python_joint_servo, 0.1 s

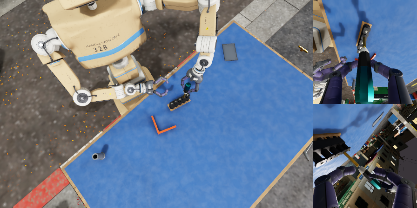R joints 52 4 -100 81 15 -9 14, 385 195 180, 35 92 -18, -57 36 74, 40, tips 0 -29 130, 0 28 131. L joints 111 43 -115 89 -58 23 -18, 471 267 241, 12 -35 -93, 93 36 -1, 23, tips 0 19 145, 0 -21 146. Torso joints 534. Base. Camera 715 -10 1136, -27 8 -96, 46 88 -5
right.servo_j([0.912, 0.074, -1.751, 1.407, 0.257, -0.154, 0.247])
right.gripper.move(0.040)
right.move_thumb(0.000, -0.029, 0.130)
right.move_index(0.000, 0.028, 0.131)
left.servo_j([1.933, 0.758, -2.011, 1.555, -1.010, 0.402, -0.310])
left.gripper.move(0.023)
left.move_thumb(0.000, 0.019, 0.145)
left.move_index(0.000, -0.021, 0.146)
torso.move(0.534)
base.move(0.000, 0.000, 0.000)

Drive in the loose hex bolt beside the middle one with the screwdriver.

right.servo_j([0.913, 0.073, -1.751, 1.406, 0.256, -0.153, 0.248])
right.move_index(0.000, 0.028, 0.130)
left.servo_j([1.917, 0.753, -2.016, 1.549, -1.002, 0.396, -0.313])
left.gripper.move(0.008)
left.move_thumb(0.000, -0.006, 0.133)
left.move_index(0.000, 0.017, 0.125)
